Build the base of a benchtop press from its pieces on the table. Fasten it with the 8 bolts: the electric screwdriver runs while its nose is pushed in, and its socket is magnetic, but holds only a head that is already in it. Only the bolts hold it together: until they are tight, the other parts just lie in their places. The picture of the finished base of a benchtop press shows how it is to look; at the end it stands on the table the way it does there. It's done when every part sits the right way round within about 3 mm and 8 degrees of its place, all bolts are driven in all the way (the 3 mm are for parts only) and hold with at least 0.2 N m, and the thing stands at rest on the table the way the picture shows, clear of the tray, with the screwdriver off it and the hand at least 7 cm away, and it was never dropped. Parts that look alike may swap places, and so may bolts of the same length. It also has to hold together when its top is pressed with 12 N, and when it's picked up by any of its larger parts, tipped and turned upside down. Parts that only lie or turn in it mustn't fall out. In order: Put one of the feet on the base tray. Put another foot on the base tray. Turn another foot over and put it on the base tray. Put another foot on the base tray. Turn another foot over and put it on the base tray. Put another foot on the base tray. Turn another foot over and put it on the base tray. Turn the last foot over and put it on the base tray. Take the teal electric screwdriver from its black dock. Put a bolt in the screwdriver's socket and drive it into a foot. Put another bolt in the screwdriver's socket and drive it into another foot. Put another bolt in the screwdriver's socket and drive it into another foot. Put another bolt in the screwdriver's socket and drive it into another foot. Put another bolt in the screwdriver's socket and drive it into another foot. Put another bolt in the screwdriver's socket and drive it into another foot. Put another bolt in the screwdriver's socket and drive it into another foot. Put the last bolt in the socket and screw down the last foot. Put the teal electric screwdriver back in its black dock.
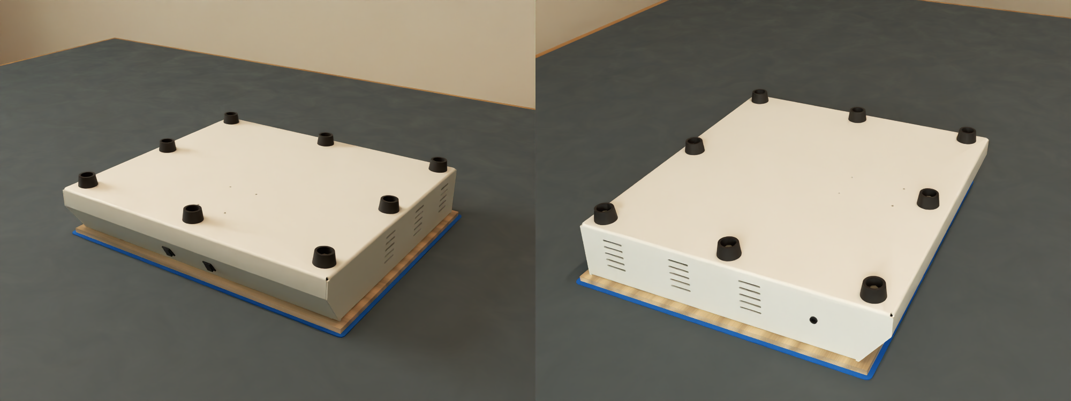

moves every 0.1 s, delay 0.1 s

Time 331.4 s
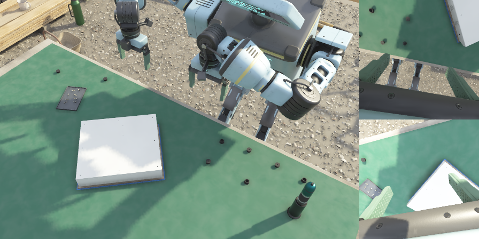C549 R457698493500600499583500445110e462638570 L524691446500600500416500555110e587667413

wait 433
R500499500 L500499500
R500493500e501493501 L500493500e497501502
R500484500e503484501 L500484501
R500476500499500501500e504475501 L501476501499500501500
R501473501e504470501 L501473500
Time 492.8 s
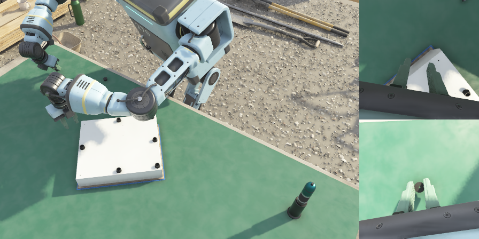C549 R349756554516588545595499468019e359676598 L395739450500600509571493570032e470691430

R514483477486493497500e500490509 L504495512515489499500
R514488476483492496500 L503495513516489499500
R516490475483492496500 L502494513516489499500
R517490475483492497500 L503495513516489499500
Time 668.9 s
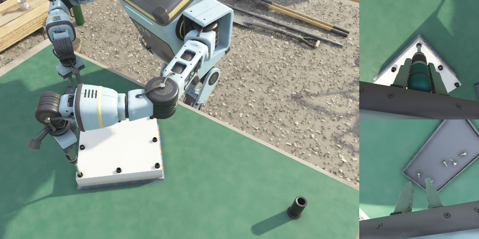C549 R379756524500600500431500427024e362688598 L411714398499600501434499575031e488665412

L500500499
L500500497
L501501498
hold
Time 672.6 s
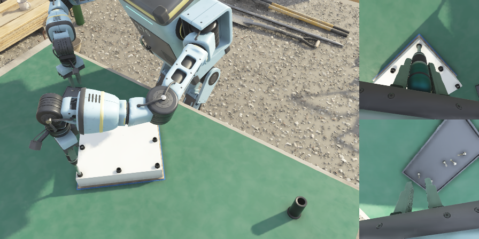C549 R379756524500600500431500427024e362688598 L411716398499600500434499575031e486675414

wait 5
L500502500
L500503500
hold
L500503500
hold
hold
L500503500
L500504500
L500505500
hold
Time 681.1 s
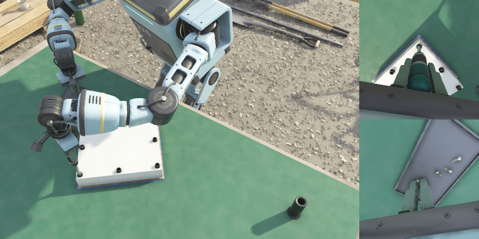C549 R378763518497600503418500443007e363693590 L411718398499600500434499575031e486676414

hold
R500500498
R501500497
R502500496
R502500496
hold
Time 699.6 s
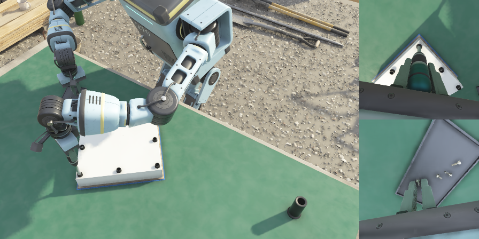C549 R379763517497600503418500443011e363693589 L411717398499600501434499575031e486676414

L500488500
R499500500 L500481500
R499500502 L500478501
R499501503 L500483501
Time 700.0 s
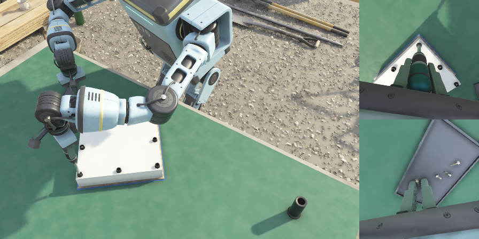C549 R379763517497600503418499443011e363693589 L411711398499600501434499575031e485673414

R499501503 L499490500
R499500502 L500497500
hold
hold
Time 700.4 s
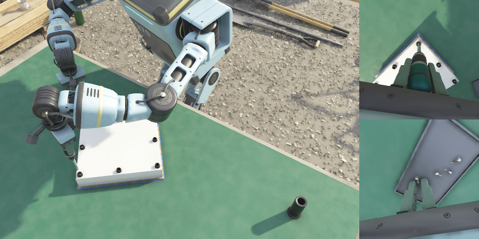C549 R378763518497600503418500443011e363693590 L411709398499600501434499575031e485672414

R500500500500500500497
hold
R500501500
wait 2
R501500499
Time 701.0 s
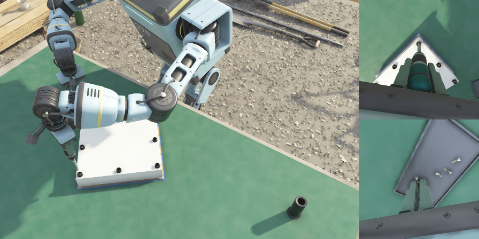C549 R378763518497600503418500443005e363693590 L411709398499600501434499575031e485672414

R502500498
R502500497
R502500497
R502500498
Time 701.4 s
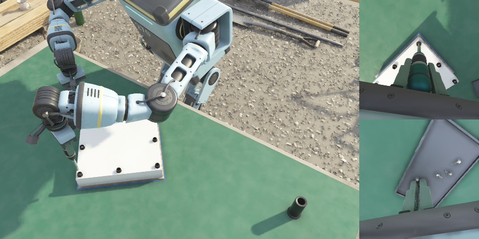C549 R379763517497600503418500443005e363693589 L411709398499600501434499575031e485672414

hold
hold
R500500500500500500495
hold
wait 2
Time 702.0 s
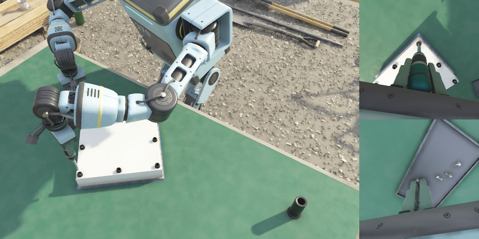C549 R380763517497600503418500443005e363694588 L411709398499600501434499575031e485672414

hold
hold
hold
hold
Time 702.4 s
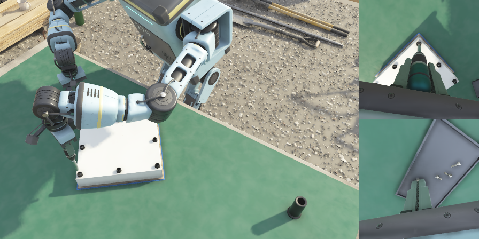C549 R380763517497600503418500443002e363694588 L411709398499600501434499575031e485672414

hold
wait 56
R501494499 L499497507
R502485497 L498495516500502500500
R506478490496499497500 L496492528499504500500e500497500
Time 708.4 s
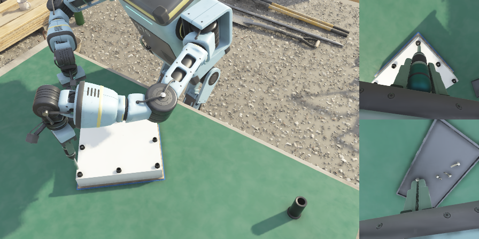C549 R380760516497600503418499443002e363693588 L410708401499600501435499576031e485672414

R512476483490499492500 L495490538500505500500e499491499
R516477477483499486500 L494488546500505500500e497486500
R518478474477498481500 L494487550500506500500e494482501
R518478471473498478500 L494486553500507500500e491483504
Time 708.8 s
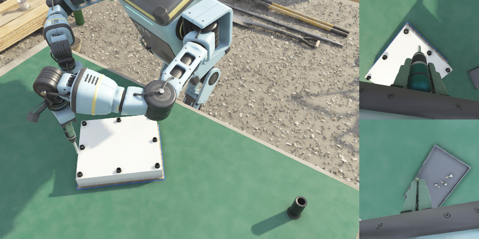C549 R386750507516597481419501441002e362691593 L408704420498600500441499581031e484667414

R518478470471498478500 L495487553501507500500e489483506
R518478470471498478500 L495487552501506500500e486484508
R519478471472498478500 L495488552501506500500
R519478471472498478500 L495487552500506500500e481483512
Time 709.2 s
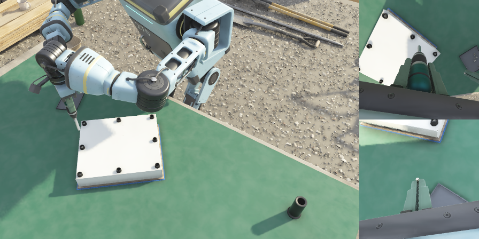C549 R394741494545571446422502438002e366696600 L406699442499600500449499586031e478661417

R518477472472498478500 L495485552500506500500e481478514
R516479475473499480500 L495485552500507500500
R513481479477499482500 L495485551500507500500
R510485483482499486500 L494486547500506500500
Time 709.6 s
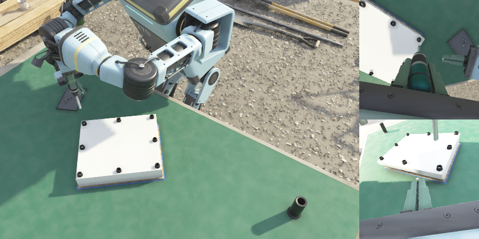C549 R401732483562532428424501435002e373708600 L404693464499600500458499591031e469655425

R507488488487500490500 L494488542500505500500
R504493494493500494500 L496492532501504500500
R502498498 L497494523501503500500
L498497512
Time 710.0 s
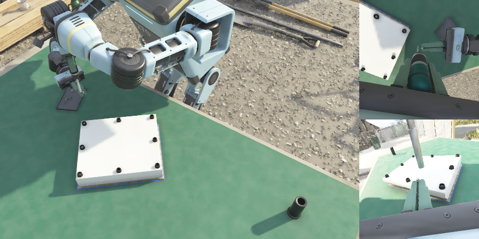C549 R403729480565516425424500435002e378715597 L402689479499600501463499593031e461652432

hold
hold
hold
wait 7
L502504501
